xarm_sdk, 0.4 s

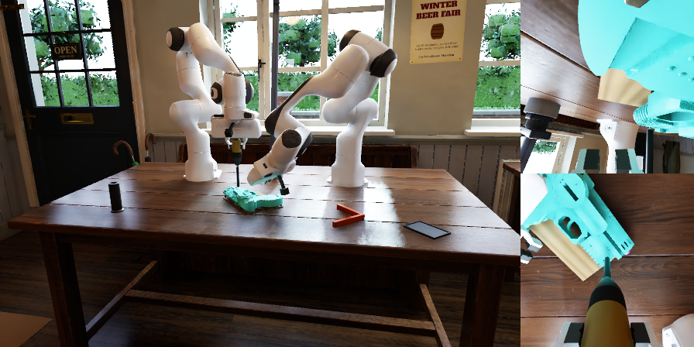R 333 -87 219, 0 0 -100, -1 -100 0, 36. L 365 42 91, -59 -42 -69, 69 -70 -16, 12. Camera 1712 312 474, -95 -21 -25, -21 98 -2
right.set_servo_cartesian([332.5, -87.0, 219.4, 179.8, 0.0, -0.8])
right.set_gripper_position(388)
left.set_servo_cartesian([365.1, 42.3, 90.9, -166.5, 45.1, 54.4])
left.set_gripper_position(127)

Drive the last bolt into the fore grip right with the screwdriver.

right.set_servo_cartesian([332.0, -87.6, 215.0, 179.9, -0.3, -0.8])
right.set_gripper_position(281)
left.set_servo_cartesian([365.0, 42.0, 90.6, -166.5, 45.1, 54.4])
